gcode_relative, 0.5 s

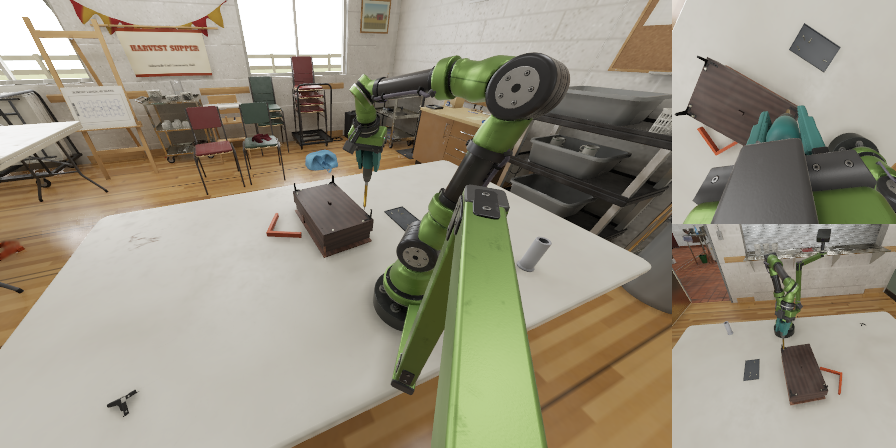R 201 -233 282, 0 -37 -93, -100 0 0, 39. Camera 16 421 561, 33 -73 -60, -91 -41 0

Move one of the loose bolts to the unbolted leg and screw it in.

G91 G1 X-6.8 Y-1.5 Z-14.1 A0.0 B0.0 C0.0 S28.5
